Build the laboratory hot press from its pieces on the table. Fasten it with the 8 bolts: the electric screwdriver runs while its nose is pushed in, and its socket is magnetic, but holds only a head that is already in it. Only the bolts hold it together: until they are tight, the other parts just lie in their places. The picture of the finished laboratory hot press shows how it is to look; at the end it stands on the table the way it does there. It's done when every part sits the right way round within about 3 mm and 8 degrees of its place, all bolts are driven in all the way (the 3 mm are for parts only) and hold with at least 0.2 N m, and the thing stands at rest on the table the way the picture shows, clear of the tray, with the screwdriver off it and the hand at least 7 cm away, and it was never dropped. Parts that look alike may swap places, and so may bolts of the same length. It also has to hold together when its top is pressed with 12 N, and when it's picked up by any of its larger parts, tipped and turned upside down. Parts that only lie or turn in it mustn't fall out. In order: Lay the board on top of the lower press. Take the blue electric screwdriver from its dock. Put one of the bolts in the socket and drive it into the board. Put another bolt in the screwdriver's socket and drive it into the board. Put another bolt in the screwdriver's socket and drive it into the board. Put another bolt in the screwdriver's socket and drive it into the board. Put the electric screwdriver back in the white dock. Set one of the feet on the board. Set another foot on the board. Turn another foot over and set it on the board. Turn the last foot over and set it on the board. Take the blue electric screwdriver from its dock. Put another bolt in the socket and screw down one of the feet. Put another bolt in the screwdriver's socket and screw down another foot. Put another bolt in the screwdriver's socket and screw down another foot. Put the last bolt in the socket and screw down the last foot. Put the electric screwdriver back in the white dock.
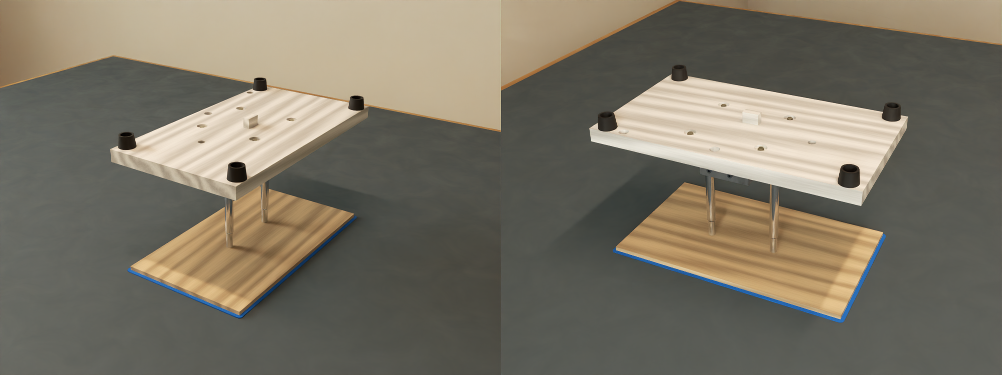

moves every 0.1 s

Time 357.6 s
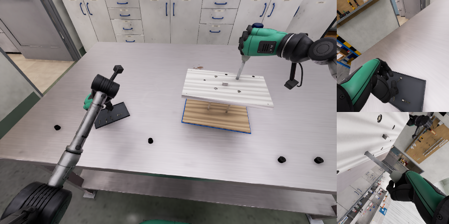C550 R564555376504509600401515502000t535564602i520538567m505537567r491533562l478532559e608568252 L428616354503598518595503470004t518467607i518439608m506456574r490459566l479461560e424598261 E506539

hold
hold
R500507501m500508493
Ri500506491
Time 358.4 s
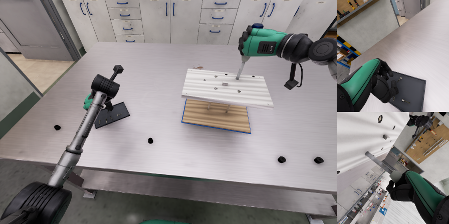C550 R564555376504509600401515502000t535564602i520538567m505537567r491533562l478532559e608568252 L428616354503598518595503470004t518467607i518439608m506456574r490459566l479461560e424598261 E506539

R500507501
hold
hold
hold
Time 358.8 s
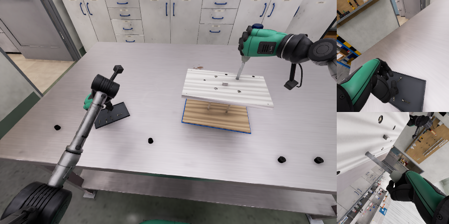C550 R564556376504509600401515502000t535564602i520538567m505537567r491533562l478532559e608568252 L428616354503598518595503470004t518467607i518439608m506456574r490459566l479461560e424598261 E506539

hold
R499507501
hold
Ri501506490 L500505502
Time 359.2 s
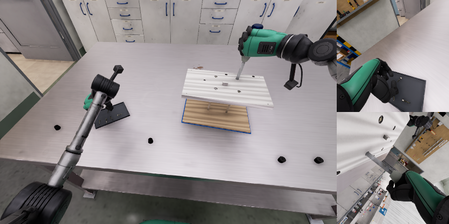C550 R564556376503509600401515502000t535564602i520538567m505537567r491533562l478532560e608568252 L428616354503598518595503470004t518467607i518439608m506456574r490459566l479461560e424598261 E506539

Rm501507493 L501511503500499500500
L501514504
L501513503500499500500
L501511502500498500500
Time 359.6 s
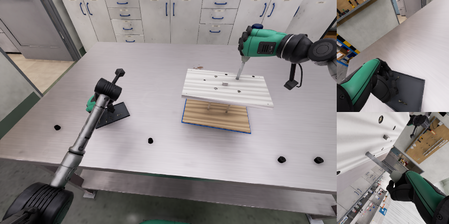C550 R564556376504509600401515502000t535564602i520538567m506537567r491533562l478532560e608568252 L428621355503598518596503471004t518467607i518439608m506456574r490459566l479461560e425598261 E506539

Rm500507493 L501508502
L500506502
L500505501
L500504500
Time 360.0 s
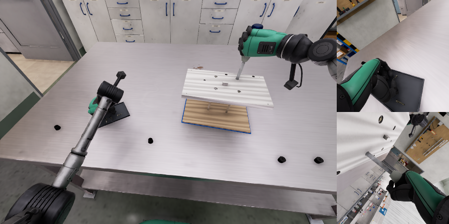C550 R564556376504509600401515502000t535564602i520538567m506537567r491533562l478532560e608568252 L428624356503598519596503473004t518467607i518439608m506456574r490459566l479461560e426599261 E506539

hold
Rm499507493
hold
hold
Rr499511494
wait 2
L500501501
L500502501499499500500
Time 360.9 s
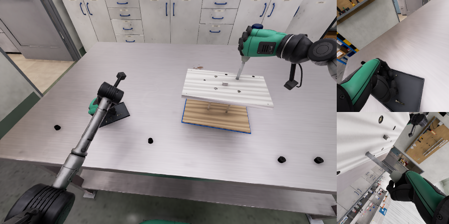C550 R564556376504509600401515502000t535564602i520538567m505537567r491533561l478532560e608568252 L428625356502598519596503473004t518467606i518439608m506456574r490459566l479461560e426599260 E506539

hold
L501502501
L500503501
hold
Rm500507492 L500502500i500501499
Rr498511495 Lt500497499i500503498m500500499r500500499l500499499
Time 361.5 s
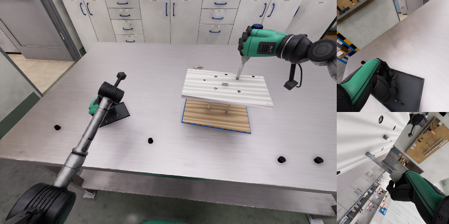C548 R566553380502509600401515501000t535564602i520538567m505537567r491533561l478532560e611565256 L430622358502598518597502474003t518466606i518440607m506456574r490459566l479461560e430596263 E506539

Lt500496498i501505498m500500497r500500497l501500497
Ri500506490 Lm500500497l501500497
Rm501507493 Lt500497499i500503499m500500497r500500497l501500497
R500507501 L500501501i500502500m500500497r500500497l500500497
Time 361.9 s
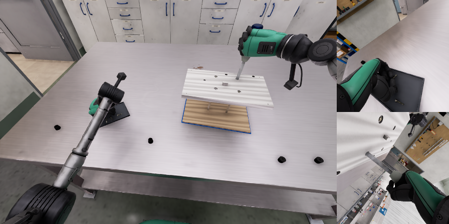C550 R564556376504509600401515502000t535564602i520538567m506537567r490533561l478532560e608568252 L428625356502598518596502473000t518462604i519444606m506456570r490460562l480461556e426599261 E506539

Lt500498500i500502500m500500497r500500497
L500502501t500498500i500502500m500500497r500500497l500500498
Rr499512495 Lm500500497r500499497l500499498
Lt500498500i500502500m500500497
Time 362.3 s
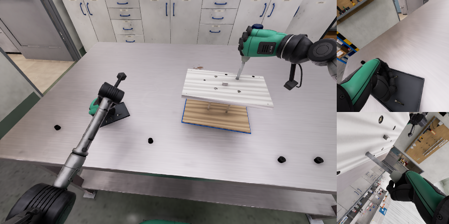C548 R566553380502509600401515501000t535564602i520538567m506537567r491533562l478532559e611565256 L430623358502598518597503475000t518460604i519446606m507456566r490459558l479460553e430596263 E506539

Rm500507493 Lm500500497r500499498l500499498
Lt500497500m500499498
Li500503499m500499498r499499499l500499499
Rm499508493 Lr499499499
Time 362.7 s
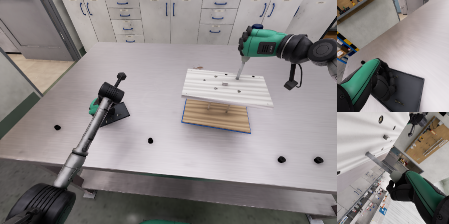C548 R566553380502509600401515501000t535564602i520538567m506537567r491533562l478532559e611565256 L430622358502598518597503475000t518460604i519446606m507455563r490458557l479459551e430596263 E506539

Ll500499499
Lr500499499
hold
Lt501497499
Rr499512496
hold
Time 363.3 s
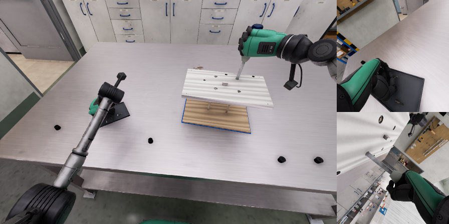C548 R566553380503509600401515501000t535564602i520538567m505537567r491533562l478532559e611565256 L430622358502598518597503475000t518459604i519446606m507455563r490457556l478458551e430596263 E506539

Lt500497499
Ri501505490 Le547512490
Rm500507493
Rr498511495 L502504498i501504498
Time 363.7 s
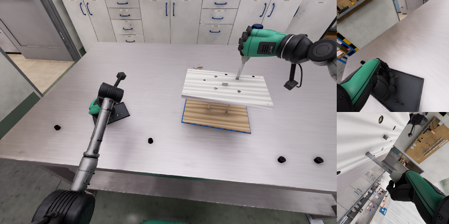C550 R564556376504509600401515502000t535564602i520538567m505537567r491533562l478532559e608568252 L428625356503598518596502473000t518459604i519446607m507455562r490457556l478458551e438602259 E506539

L500503500500500501500
L500501500e496500500
L500499500
L500497501e491498502
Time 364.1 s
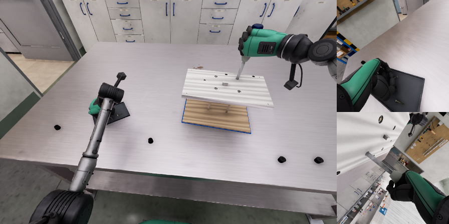C550 R564556376504509600401515502000t535564602i520538567m505537567r490533562l478532559e608568252 L428625356502598518596503473000t518459605i519447607m507455562r490457556l478458551e437602259 E506539

L500495501t500496499
Rm501507493
hold
L501500501
Lt501497498
